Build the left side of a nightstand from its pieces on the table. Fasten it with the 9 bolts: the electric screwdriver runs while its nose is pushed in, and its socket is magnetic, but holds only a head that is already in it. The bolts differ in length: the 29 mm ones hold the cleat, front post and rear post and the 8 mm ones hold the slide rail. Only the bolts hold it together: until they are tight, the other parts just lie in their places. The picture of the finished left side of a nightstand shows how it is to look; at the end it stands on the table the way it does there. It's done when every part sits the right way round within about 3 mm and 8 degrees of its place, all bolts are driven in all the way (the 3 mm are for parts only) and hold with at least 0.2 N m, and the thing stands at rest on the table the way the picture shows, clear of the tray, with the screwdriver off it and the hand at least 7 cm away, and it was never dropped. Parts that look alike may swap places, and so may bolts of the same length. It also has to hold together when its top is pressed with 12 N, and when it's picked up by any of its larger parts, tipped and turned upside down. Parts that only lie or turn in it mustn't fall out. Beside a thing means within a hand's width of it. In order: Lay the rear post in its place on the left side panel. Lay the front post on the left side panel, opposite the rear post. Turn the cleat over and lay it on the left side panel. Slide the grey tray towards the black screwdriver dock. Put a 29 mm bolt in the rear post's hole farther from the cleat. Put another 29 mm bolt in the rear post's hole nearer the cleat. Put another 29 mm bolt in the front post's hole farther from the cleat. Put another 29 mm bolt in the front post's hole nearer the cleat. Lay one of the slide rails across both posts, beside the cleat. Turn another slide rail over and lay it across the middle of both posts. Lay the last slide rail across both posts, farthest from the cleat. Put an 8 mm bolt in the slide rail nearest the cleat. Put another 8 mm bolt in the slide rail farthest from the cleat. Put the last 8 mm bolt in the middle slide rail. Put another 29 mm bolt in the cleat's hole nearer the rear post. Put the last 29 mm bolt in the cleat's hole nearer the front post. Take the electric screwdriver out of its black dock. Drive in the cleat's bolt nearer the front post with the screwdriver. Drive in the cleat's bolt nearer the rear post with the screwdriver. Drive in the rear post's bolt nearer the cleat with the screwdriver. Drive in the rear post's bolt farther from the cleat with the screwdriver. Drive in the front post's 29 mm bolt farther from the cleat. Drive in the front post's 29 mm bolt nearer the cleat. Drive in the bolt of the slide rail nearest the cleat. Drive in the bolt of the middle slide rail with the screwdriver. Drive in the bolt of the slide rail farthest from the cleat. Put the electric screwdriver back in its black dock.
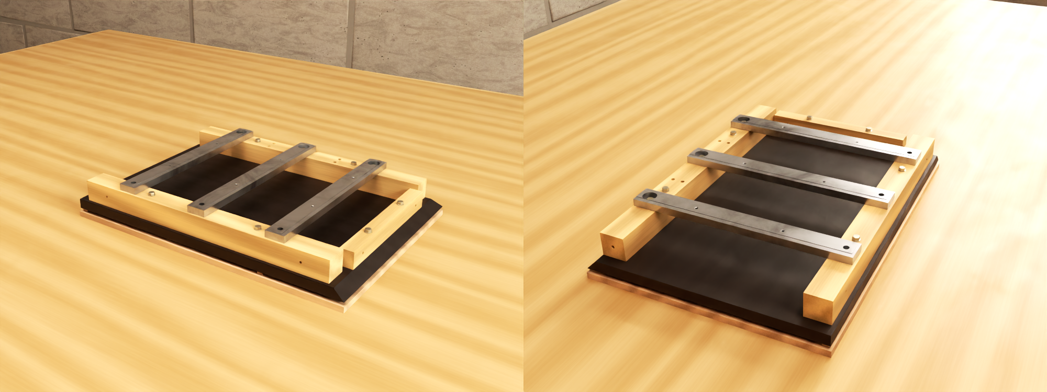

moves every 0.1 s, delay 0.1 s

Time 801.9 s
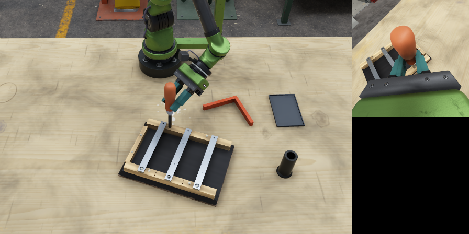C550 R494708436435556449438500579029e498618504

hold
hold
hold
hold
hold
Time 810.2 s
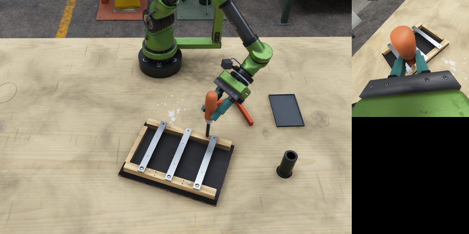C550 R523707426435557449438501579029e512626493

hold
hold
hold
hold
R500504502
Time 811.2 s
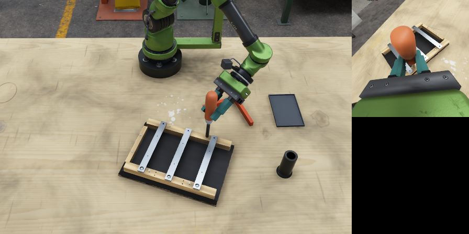C550 R523707426436557448438501578029e512626493

hold
hold
R500504502
hold
hold
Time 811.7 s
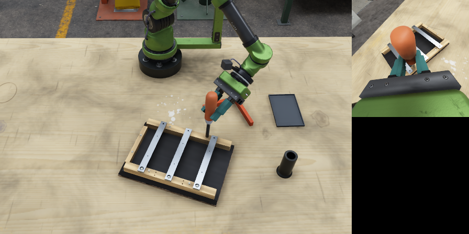C550 R523707426435557449438501579029e512626492

hold
R500504501
hold
hold
R500504502
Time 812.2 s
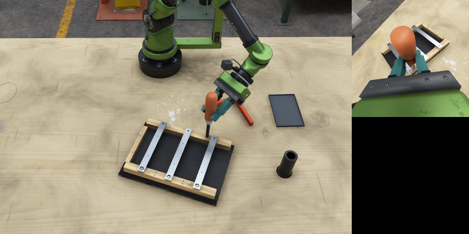C550 R523707426435557449438500579029e512627492

hold
hold
hold
hold
R500504501
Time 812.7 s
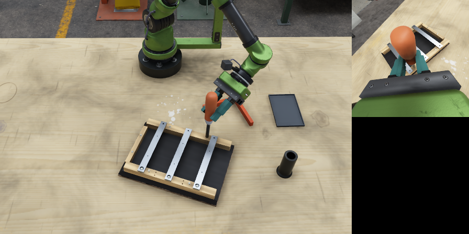C550 R523708426435557449438501578029e512627492

hold
hold
hold
hold
R500504502
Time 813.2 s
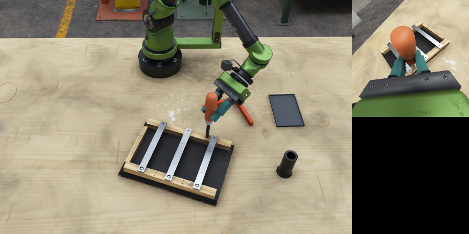C550 R523708426435557449438501578029e512627492

hold
hold
hold
R500504501
hold
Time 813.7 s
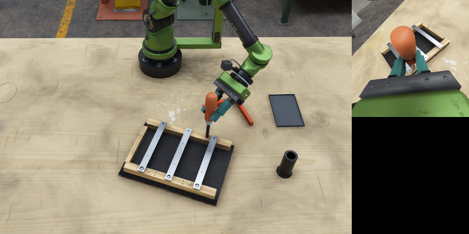C550 R523708426435556448438501578029e512627492

hold
hold
hold
hold
hold
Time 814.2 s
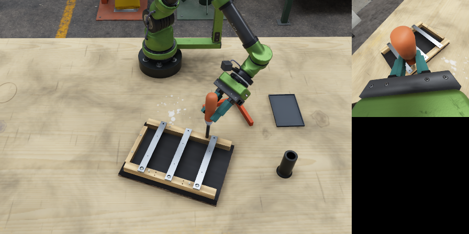C550 R523708426435557449438501579029e512627492

hold
hold
hold
Re513499514
hold
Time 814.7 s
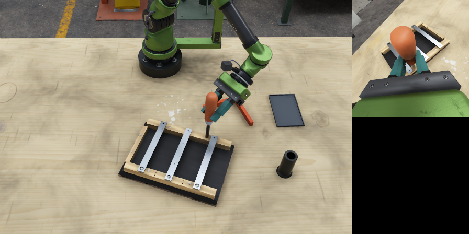C550 R523708426436557449438501579029e514627494

hold
hold
hold
hold
R500502501
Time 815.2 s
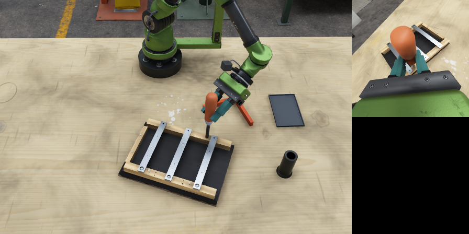C550 R523708426435557449438501579029e516626496

R500499501
R500493501
R500488500
R499482497
R497481491
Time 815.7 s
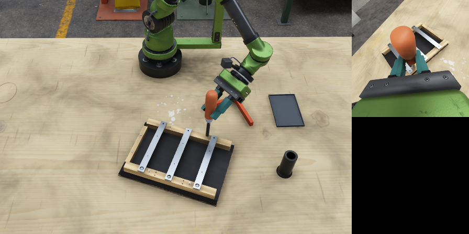C550 R523704426436558450438500579029e514625497

R493485482
R489491471
R484497463
R480500458
R478501454
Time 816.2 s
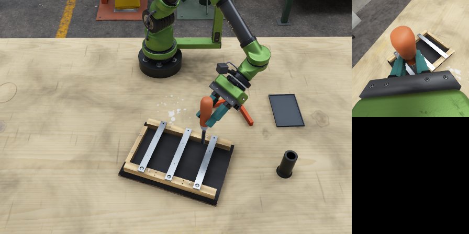C550 R518700412436558450438500579029e512626494

R478500452
R480500453
R481501456
R486501466
R492499477
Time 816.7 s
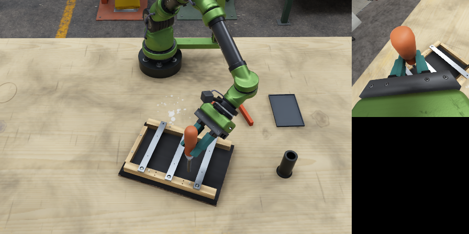C550 R506701387436558450439500579029e511635479

R497498488
R499499495
hold
hold
hold
hold
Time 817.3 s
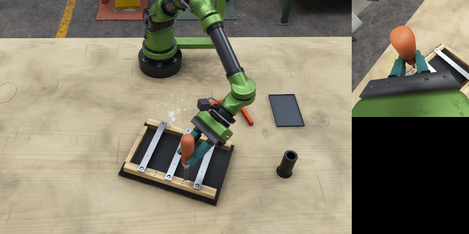C550 R506701384436558450438500579029e511637477

hold
hold
hold
R500499500
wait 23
R501500500
R502501500
R503502501
R504503501
R504503500
R503503500
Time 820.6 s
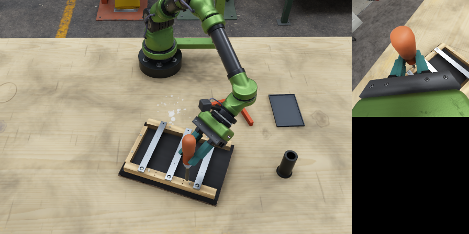C550 R507702384436558450438500579029e512637477

R503503500
R503504500
R503504500
R502503500
R501503500
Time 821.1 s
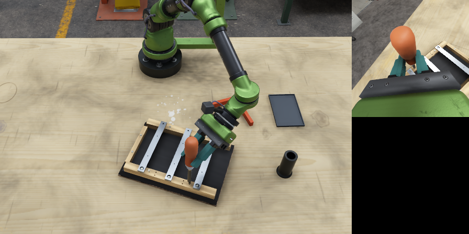C550 R508704384436558450438500579029e513639476

R501503500
R501503501
R500503501
hold
R500502501
